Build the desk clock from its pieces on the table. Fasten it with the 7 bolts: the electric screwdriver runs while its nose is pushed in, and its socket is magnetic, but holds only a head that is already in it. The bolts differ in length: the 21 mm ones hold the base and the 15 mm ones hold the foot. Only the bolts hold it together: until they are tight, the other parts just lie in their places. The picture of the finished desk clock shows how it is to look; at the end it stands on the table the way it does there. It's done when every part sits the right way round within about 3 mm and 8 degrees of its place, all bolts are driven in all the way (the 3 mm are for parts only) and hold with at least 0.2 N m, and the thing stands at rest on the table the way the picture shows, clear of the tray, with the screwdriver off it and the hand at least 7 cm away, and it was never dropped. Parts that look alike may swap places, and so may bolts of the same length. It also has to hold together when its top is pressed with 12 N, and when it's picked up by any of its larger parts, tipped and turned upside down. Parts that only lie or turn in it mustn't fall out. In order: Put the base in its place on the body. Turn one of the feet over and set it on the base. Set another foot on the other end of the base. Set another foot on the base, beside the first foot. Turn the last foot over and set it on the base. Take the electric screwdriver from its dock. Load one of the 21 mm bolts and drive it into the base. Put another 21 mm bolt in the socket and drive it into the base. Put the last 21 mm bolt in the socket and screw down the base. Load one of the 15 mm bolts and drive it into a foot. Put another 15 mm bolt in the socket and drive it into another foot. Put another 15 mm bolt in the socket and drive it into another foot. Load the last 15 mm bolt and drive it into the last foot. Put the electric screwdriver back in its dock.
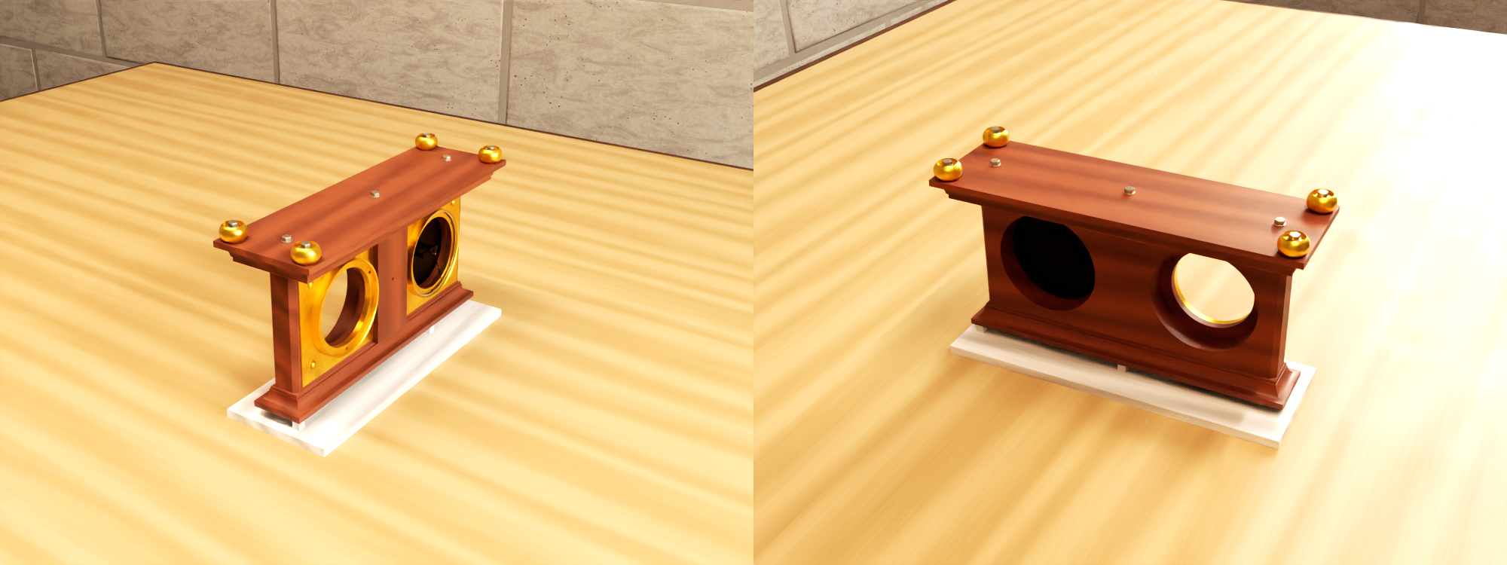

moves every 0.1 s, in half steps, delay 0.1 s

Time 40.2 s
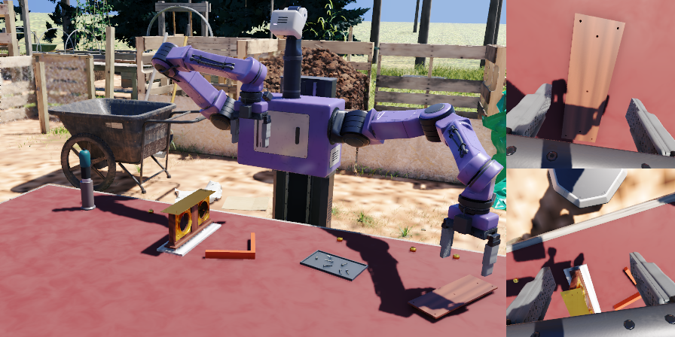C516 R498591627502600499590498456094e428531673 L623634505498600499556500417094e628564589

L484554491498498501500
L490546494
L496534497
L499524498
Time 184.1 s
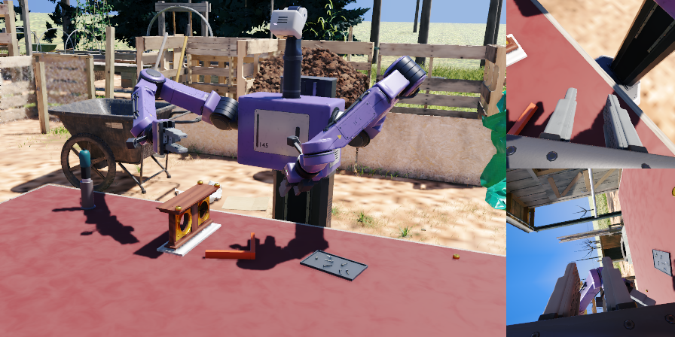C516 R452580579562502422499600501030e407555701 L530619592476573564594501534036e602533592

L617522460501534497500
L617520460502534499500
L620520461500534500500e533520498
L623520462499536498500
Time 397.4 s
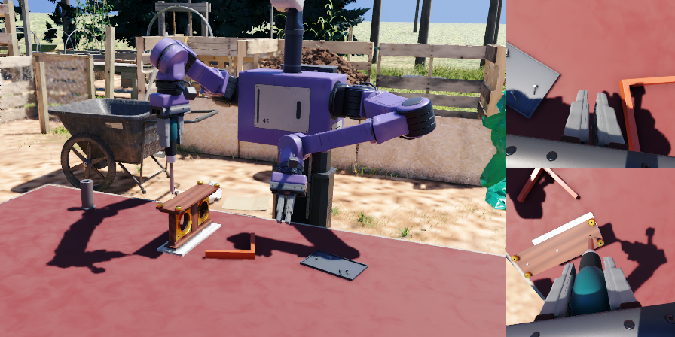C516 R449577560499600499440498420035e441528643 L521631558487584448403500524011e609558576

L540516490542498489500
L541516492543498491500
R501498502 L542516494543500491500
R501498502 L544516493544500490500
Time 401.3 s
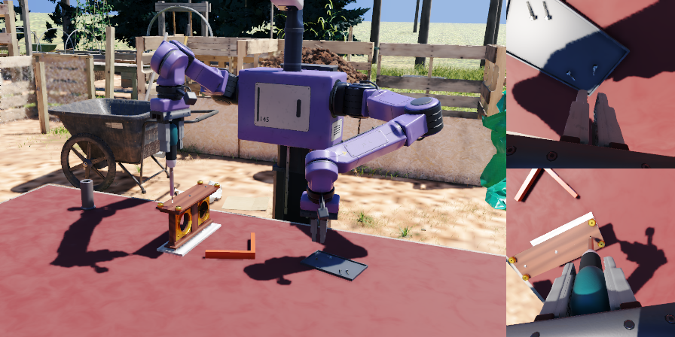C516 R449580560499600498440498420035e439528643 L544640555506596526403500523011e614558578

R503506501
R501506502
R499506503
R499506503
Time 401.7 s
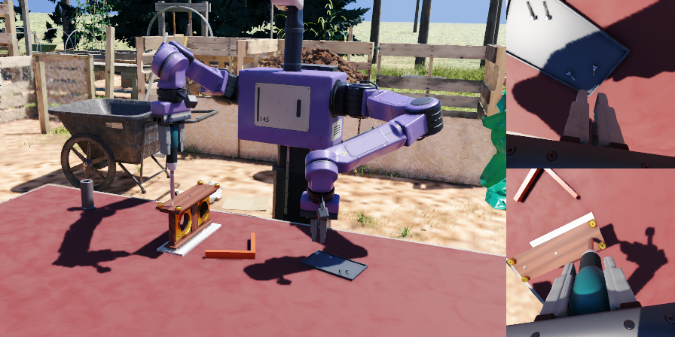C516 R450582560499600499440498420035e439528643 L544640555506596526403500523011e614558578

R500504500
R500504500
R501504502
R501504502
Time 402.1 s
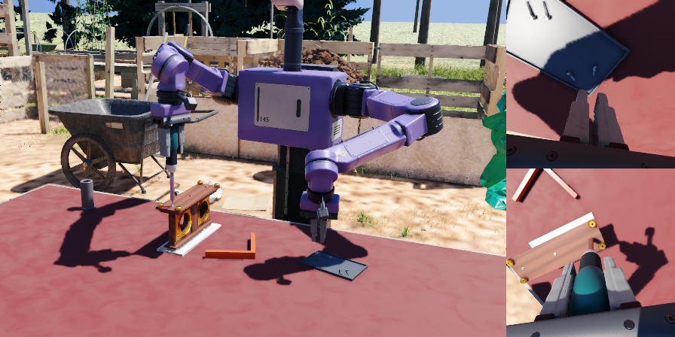C516 R450583560499600498440498420035e439529643 L544640555506596526403500523011e614558578

hold
hold
hold
hold
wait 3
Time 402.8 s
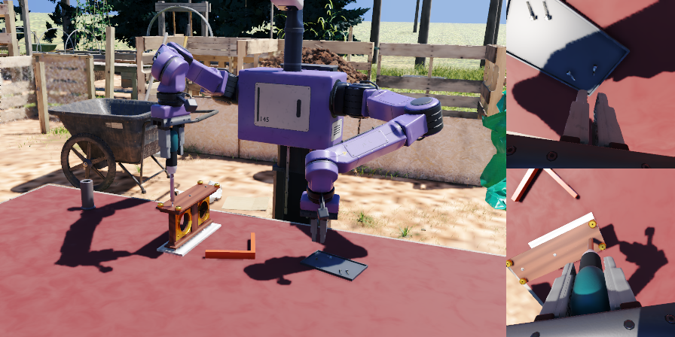C516 R450584560499600498440498420035e438529643 L544640555506596526403500523011e614558578

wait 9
R501502502
R501506502
R501510502
R500512500
R500512500
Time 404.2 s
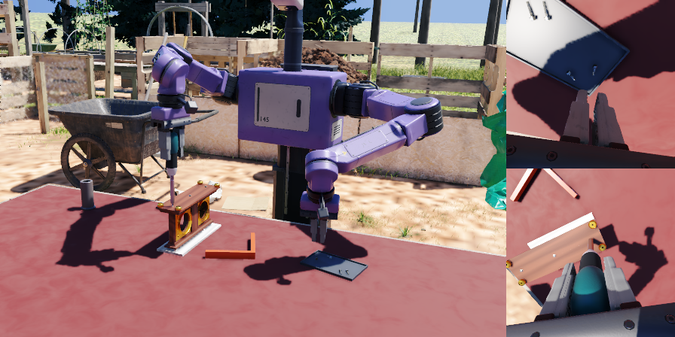C516 R450586560498600498440498420035e438530644 L544640555506596526403500523011e614558578

R500512500
R501512502
hold
L499500498
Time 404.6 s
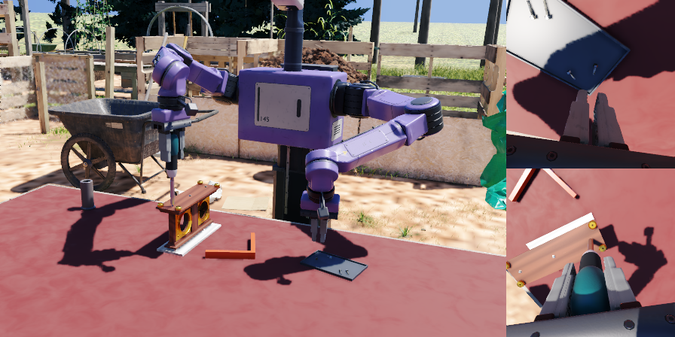C516 R450586560498600498440497420035e438530643 L544640555506596526403500523011e614558578

hold
R500508500
hold
hold
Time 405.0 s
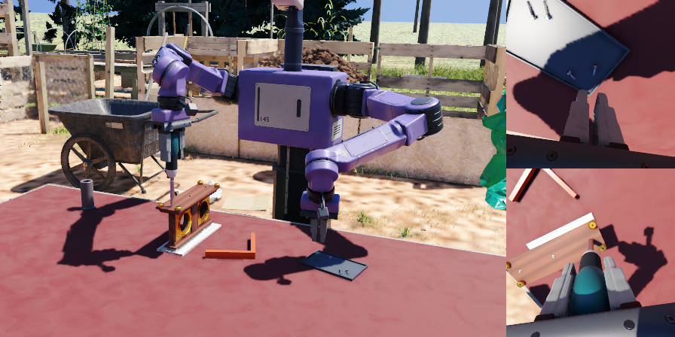C516 R450587560498600498440497420035e438530643 L544640555506596526403500523011e614558578

hold
R500510500
hold
hold
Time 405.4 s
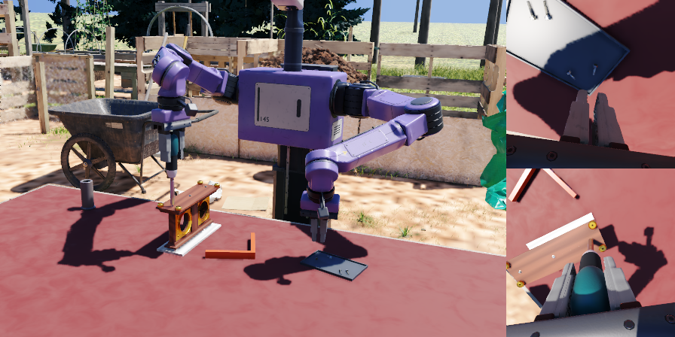C516 R450587560498600498440497420035e438530643 L544640555506596526403500523011e614558578

hold
hold
hold
hold
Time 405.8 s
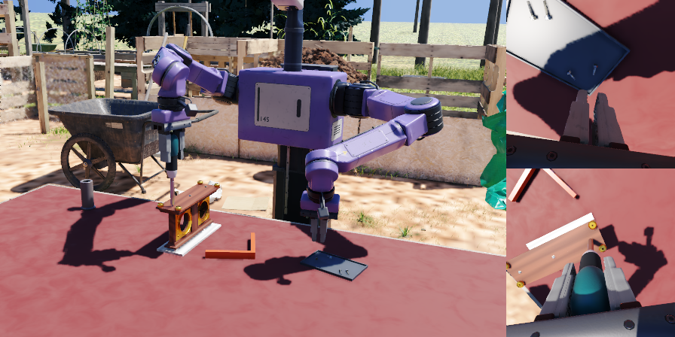C516 R450587560498600498440497420035e438530643 L544640555506596526403500523011e614558578

hold
R500510500
hold
R500508500
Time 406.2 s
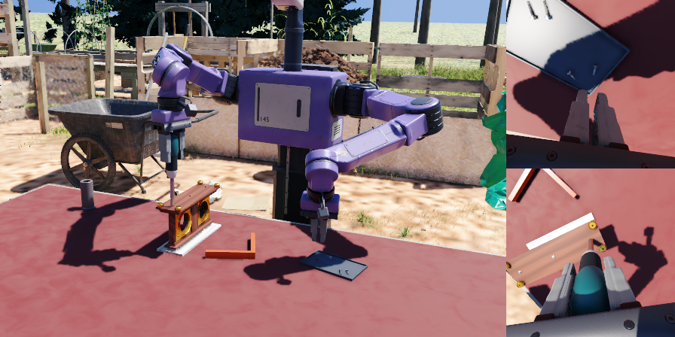C516 R450587560498600498440497420035e438530643 L544640555506596526403500523011e614558578

hold
R500508500
hold
hold
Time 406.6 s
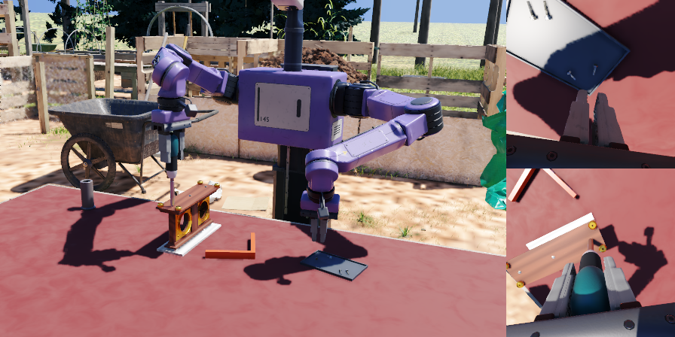C516 R450587560498600498440497420035e438530643 L544640555506596526403500523011e614558578

hold
R500510500
hold
hold
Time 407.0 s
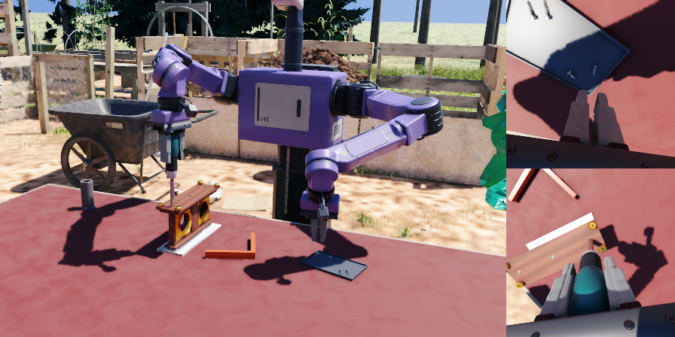C516 R450587560498600498440497420035e437531643 L544640555506596526403500523011e614558578

hold
hold
hold
hold
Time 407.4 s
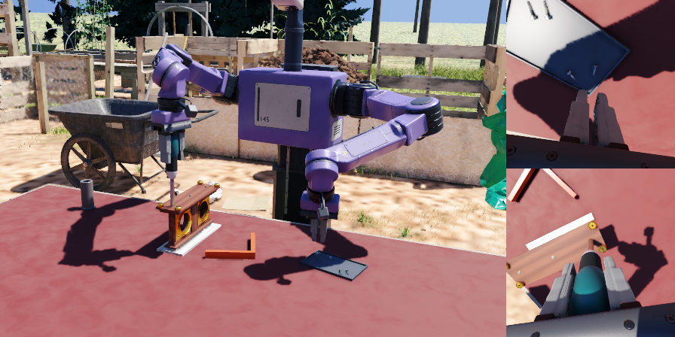C516 R450587560498600498440497420035e437531643 L544640555506596526403500523011e614558578

R500510500
hold
hold
hold
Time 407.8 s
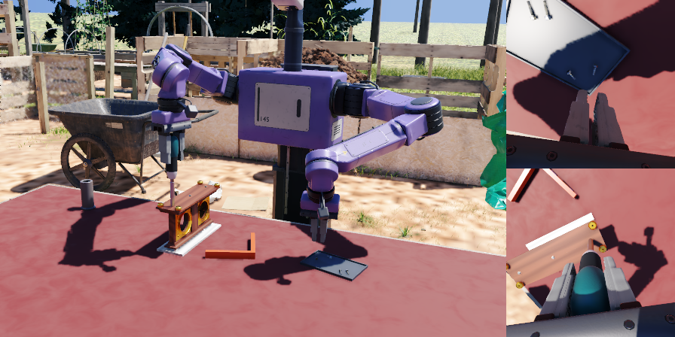C516 R450588560498600498440497420035e437531643 L544640555506596526403500523011e614558578

hold
hold
hold
R500510500
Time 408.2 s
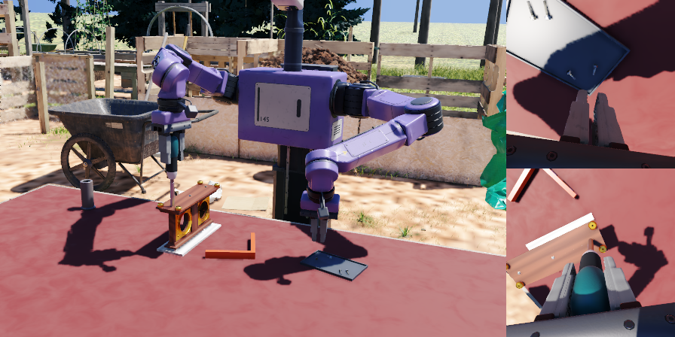C516 R450588560498600498440497420035e437531643 L544640555506596526403500523011e614558578

hold
hold
hold
hold
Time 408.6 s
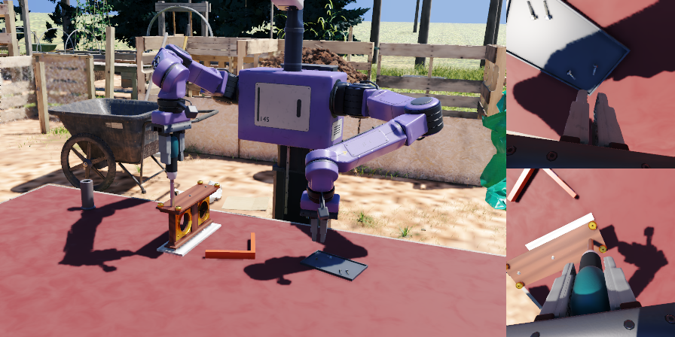C516 R450588560498600498440497420035e437531643 L544640555506596526403500523011e614558578

hold
R500510500
hold
hold
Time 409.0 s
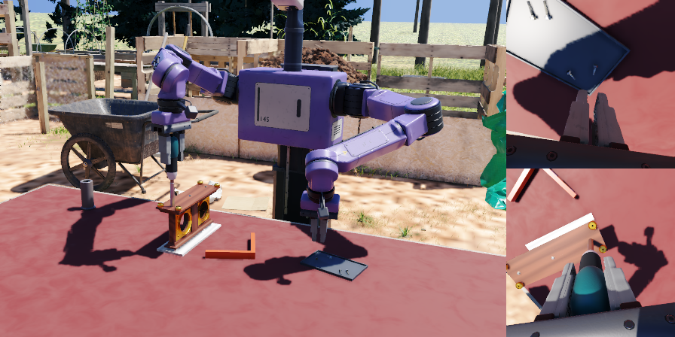C516 R450588560498600498440497420035e437531643 L544640555506596526403500523011e614558578

hold
hold
hold
R500510500
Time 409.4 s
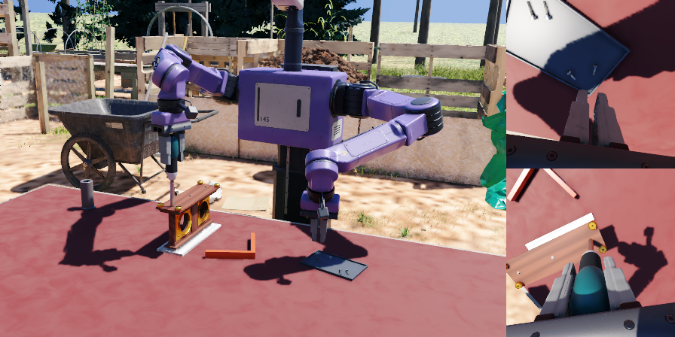C516 R450588560498600498440497420035e437531643 L544640555506596526403500523011e614558578

hold
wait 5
Re488520499
hold
hold
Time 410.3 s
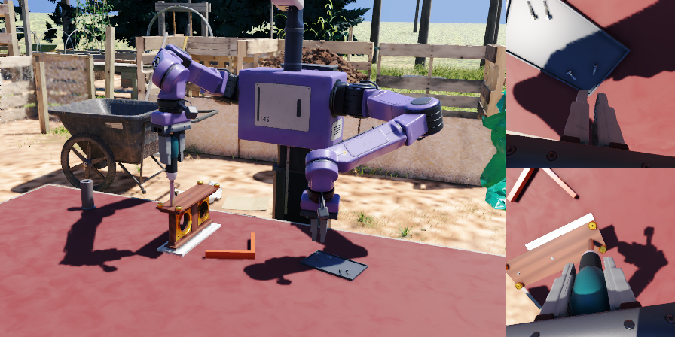C516 R450588560498600498440497420035e437532643 L544640555506596526403500523011e614558578

hold
hold
hold
hold
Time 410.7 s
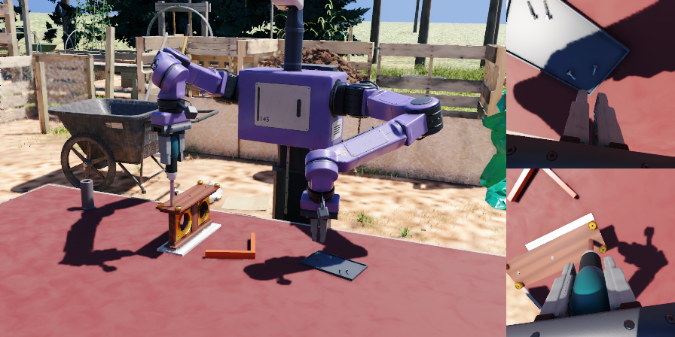C516 R450588560498600498440497420035e436533643 L544640555506596526403500523011e614558578

hold
hold
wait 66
R500504500 L499504498500498500500
R500488500 L498514496500496500500
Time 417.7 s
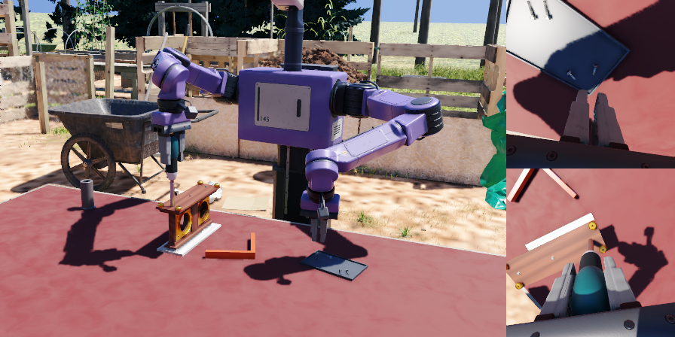C516 R450588560498600498440497420035e436533643 L544640555506596526403500523011e614558578

R500472500 L499528494502494499500
R501460502 L500540491502492499500
R501452502 L499542494500492500500
R502462504 L499534498498494501500
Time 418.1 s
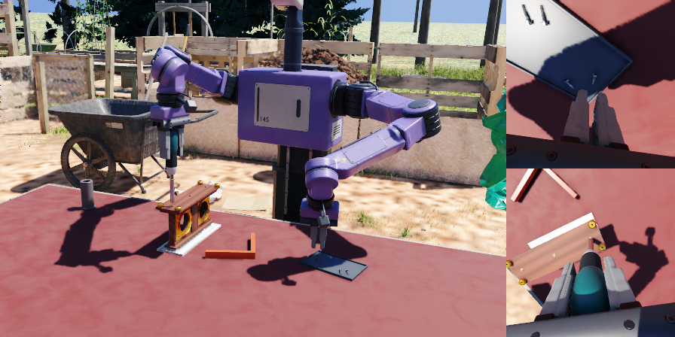C516 R449583560499600498440498420035e437531643 L544646553505596527402500519011e612559577

R501476502 L500526500
L500518500
L500514500
R500498500
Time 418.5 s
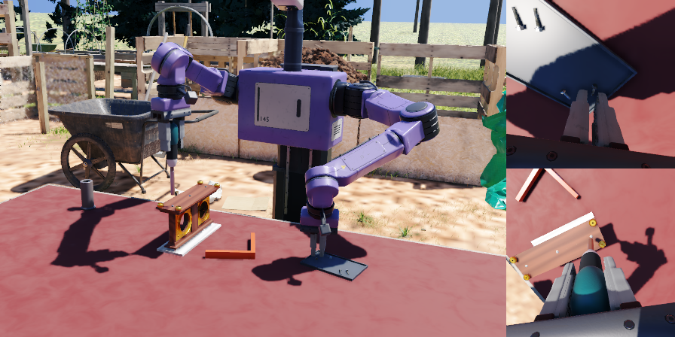C516 R450580560499600498440498420035e438529643 L544650553504596527401500517011e611561577

L500504500
hold
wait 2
L499500503500500500496
hold
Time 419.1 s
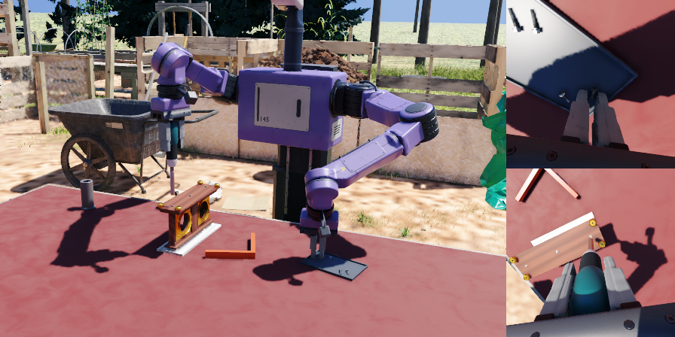C516 R450579560499600498440498420035e438529643 L544651553504596527401500517011e611562577

L501500502
hold
hold
hold
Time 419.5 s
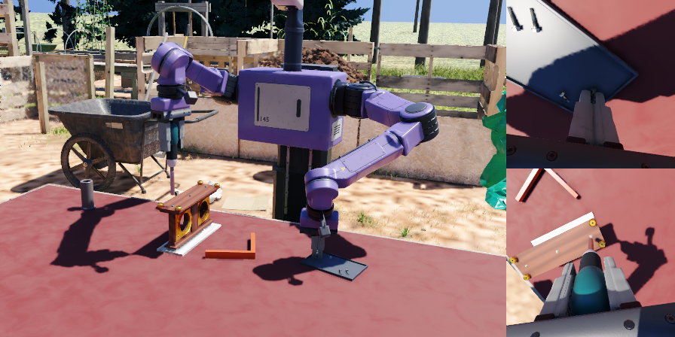C516 R450579560499600498440498420035e438529643 L544651553504596527402500517004e611562577

hold
L503500496
L503500494494500501500
L502502492483500502500
L502504495472498503500
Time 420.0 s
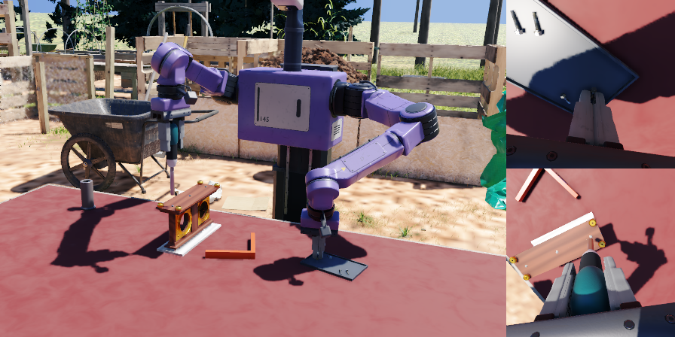C516 R450580560499600498440498420035e438529643 L544651553504597525402500517004e611562577

L502504495469500505500e533502514
L501504497473500505500
L502506499
L500506500
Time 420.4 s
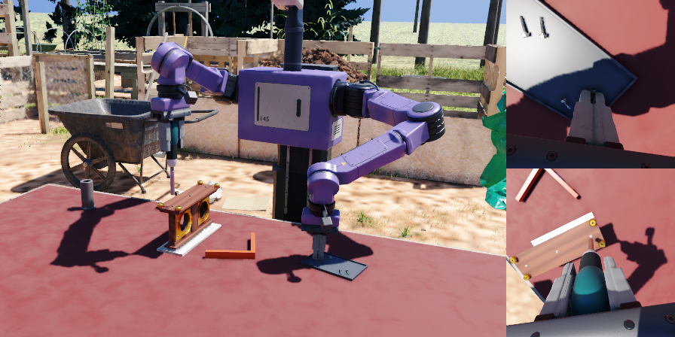C516 R450579560499600498440498420035e438529643 L544652551501600508401500517004e616562579

hold
hold
L500502500500500500500
hold
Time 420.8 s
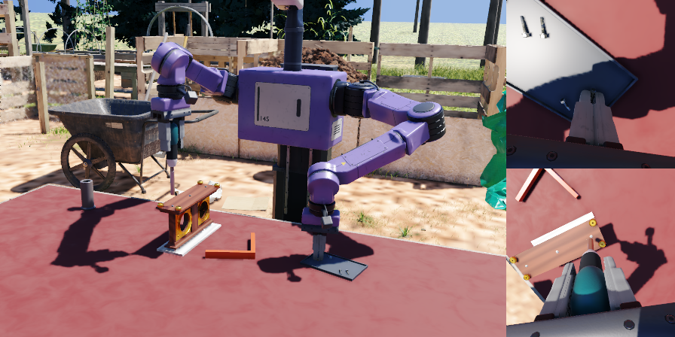C516 R450579560499600498440498420035e438529643 L544652551501600506401500517004e617562579

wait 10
L500502500500500500497
hold
hold
hold
hold
L500502500500500500507
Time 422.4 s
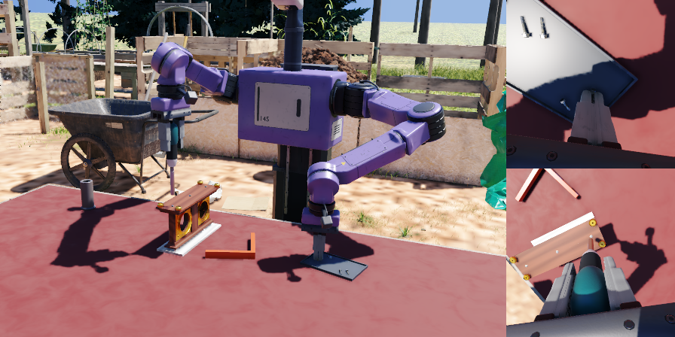C516 R450579560499600498440498420035e438529643 L544652551501600506401500517002e617562579

hold
hold
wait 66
R505498502 L501498502
R514498501 L501490502
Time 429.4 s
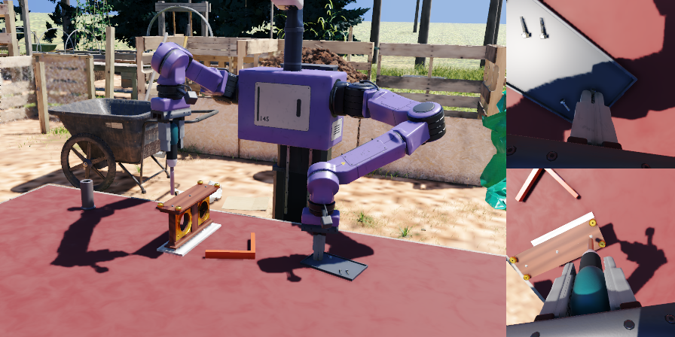C516 R450579560499600498440498420035e438529643 L544652551501600506401500517002e617562579

R533496503 L496478502497500499500
R556494504 L490466503492500502500
R578492506 L480458504484502504500
R595492508 L473452505475502504500
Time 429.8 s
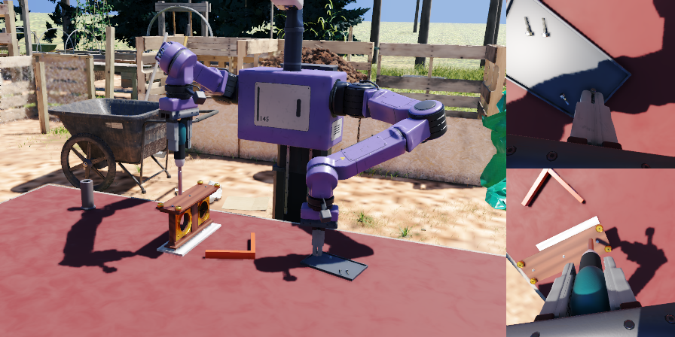C516 R457579561499600498440498420035e439528643 L543648551500600503401500517002e617560580

R603492511 L466454504469502505500
R608492511 L460458505463502506500
R609492510 L455462508461502507500
R609492510 L451464510458502506500e485496492
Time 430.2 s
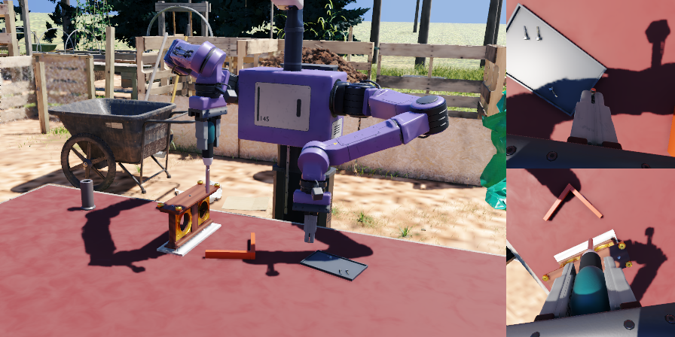C516 R475578562498600498440498420035e444527641 L537640552497598483402500518002e618557580

R602494509e545498483 L451466510457502509500
R590494507 L452466507457502509500e474502489
R570492504e534492487 L452466507457502509500
R548496504 L451470510458504506500e459506483
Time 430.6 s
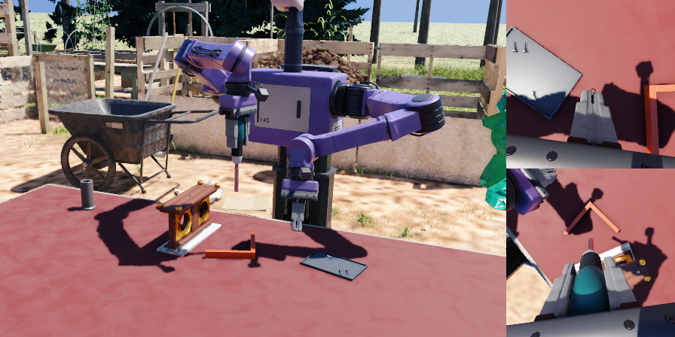C516 R493577563498600498440498420035e453526638 L528633553492590458402500519002e615556578

R526494502 L449468511457504509500
L449472511457504509500
L451470510457502509500
L454472511459502508500e438514485
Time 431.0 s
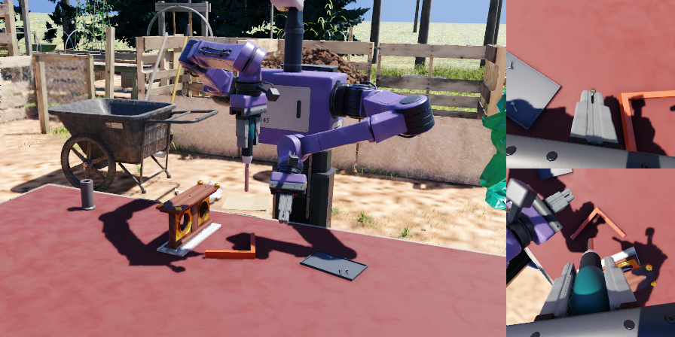C516 R498577564499600498440498420035e456526637 L519627554486575435402500521002e606557575

Re498496501 L453474514457502509500
L453476514457502509500e434528490
L452476512458502511500
L451482515458504511500
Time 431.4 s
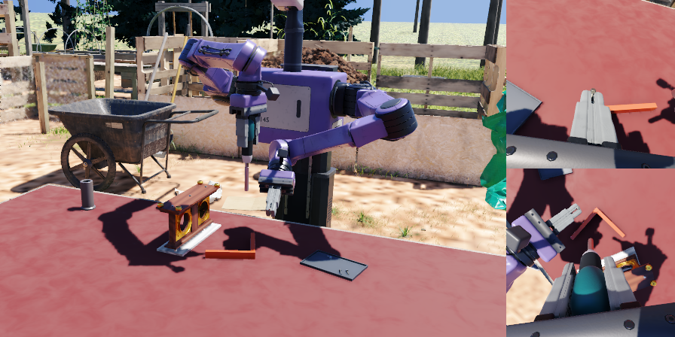C516 R498577564499600498440498420035e456526637 L510622556482555418402501522002e594559573

L453482514458504511500
L453484514457504509500
L457484514462502509500
L462486513466502509500e454548511
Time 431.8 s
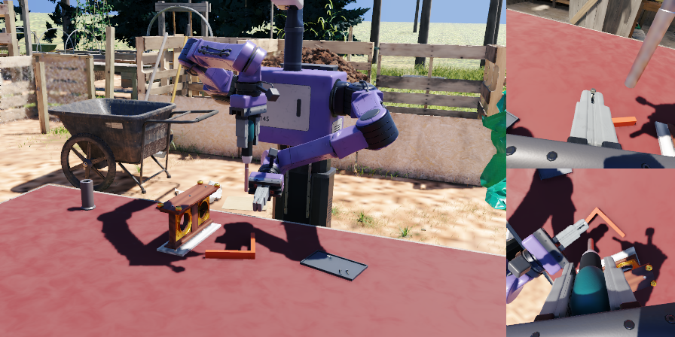C516 R498577564499600498440498420035e456526637 L501618558477530407403501524002e582566573

L470490511472502508500
L480494509480502506500
L488496504488502502500
hold
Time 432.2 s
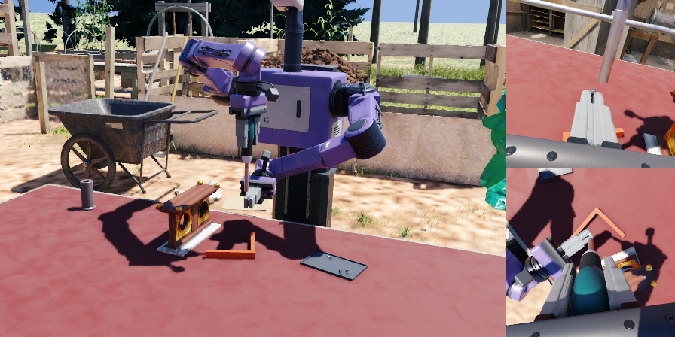C516 R498577564499600498440498420035e456526637 L496616560475514404403500525002e575573574

hold
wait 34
R502500499
R504504498
R505508497
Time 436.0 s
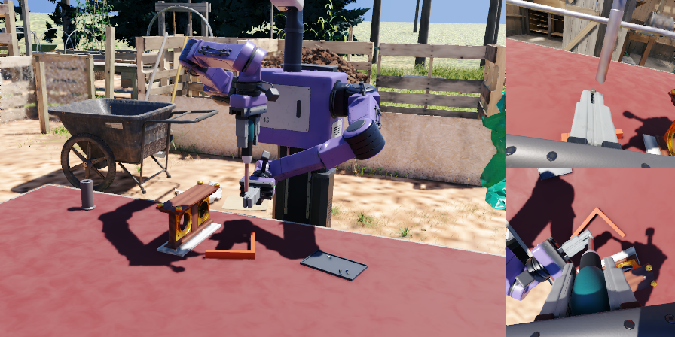C516 R498577564499600498440498420035e456526637 L496616560475513404403501525002e574573575

R505510497
R503508496
R501508497
R499508498
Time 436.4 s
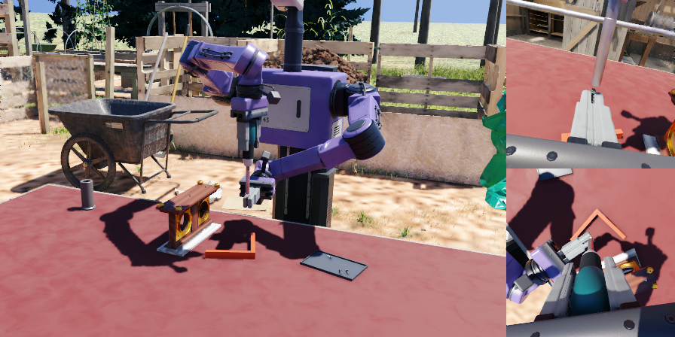C516 R499579563499600498440498420035e457527636 L496616560475513404403501525002e574573575

R500508500
R500508500
R501506502
R499508503
